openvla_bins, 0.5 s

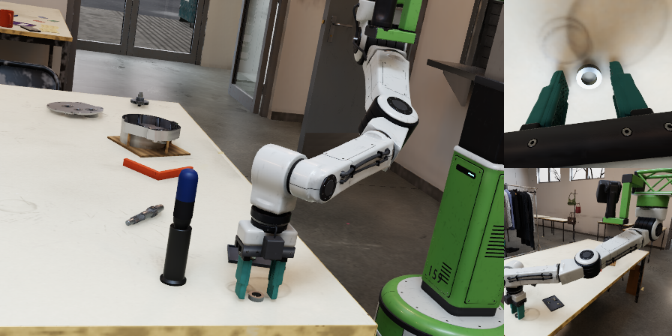R 8 215 1237, -17 95 27, 94 7 33, 49. Base. Camera 553, 17 -95 -27

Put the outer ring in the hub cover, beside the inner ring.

128 128 128 128 128 128 98 128 128 128
